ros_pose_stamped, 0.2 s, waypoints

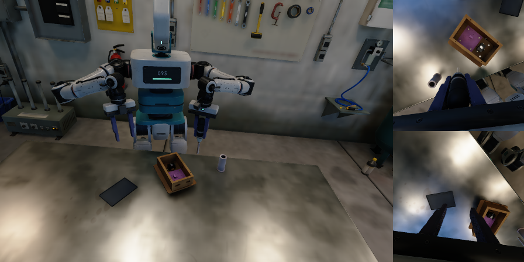R 434 -188 230, 19 9 -98, -42 91 0, 60. L 459 166 243, 0 -1 -100, -45 -89 1, 34. Base. Camera 1312 -71 855, -80 20 -56, 19 98 9
right_pose: {position: {x: 0.4345, y: -0.1884, z: 0.2299}, orientation: {x: -0.214, y: 0.971, z: 0.024, w: 0.103}}
right_gripper: {position: 0.0604}
left_pose: {position: {x: 0.4593, y: 0.1663, z: 0.2426}, orientation: {x: 0.972, y: -0.234, z: 0.003, w: 0.003}}
left_gripper: {position: 0.0340}
base: {forward: 0.0000, left: 0.0000, turn_left: 0.000}

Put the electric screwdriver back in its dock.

right_pose: {position: {x: 0.4342, y: -0.1885, z: 0.2289}, orientation: {x: -0.214, y: 0.971, z: 0.023, w: 0.102}}
left_pose: {position: {x: 0.4600, y: 0.2163, z: 0.2480}, orientation: {x: 0.972, y: -0.234, z: 0.001, w: 0.001}}
left_gripper: {position: 0.0240}
